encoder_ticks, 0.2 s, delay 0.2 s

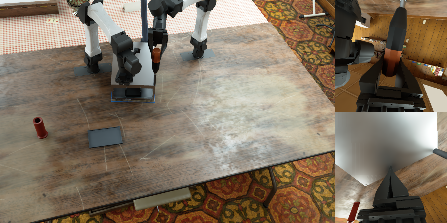R joints 22 2 100 71 86 52, 303 -150 893, 8 11 -99, 49 86 13, 0. L joints 63 2 85 29 129 17, 351 -51 1067, 88 -32 -35, 35 94 2, 34. Camera 1401 -410 2071, -58 25 -78, 29 95 9
2304,2067,3191,2857,3028,2642,0,2763,2076,3014,2381,3521,2237,34

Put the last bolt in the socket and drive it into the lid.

2304,2067,3191,2857,3028,2642,0,2754,2075,3009,2390,3504,2242,24
